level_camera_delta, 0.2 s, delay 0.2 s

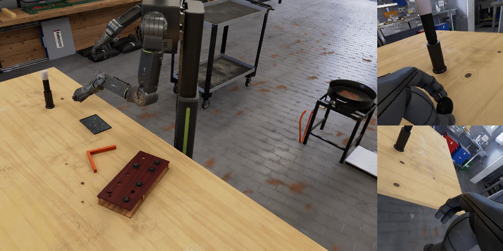R -455 886 1924, 0 100 0, -96 0 -29, 42, tips 12 12 104, 20 67 105, 5 67 105, -8 34 55, -18 33 50. L -503 987 1610, -29 87 40, 88 8 46, 27, tips 13 -18 105, 20 -57 106, 6 -58 105, -8 -34 52, -18 -34 47. Base. Camera 1787, 4 57 82, 100 -8 0

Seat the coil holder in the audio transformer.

R500500500500500500499t500500500i500500500m500500500r500500500l500500500 L500488500500500500485t500496499i500502500m500502499r500500500l499500499 B500500500
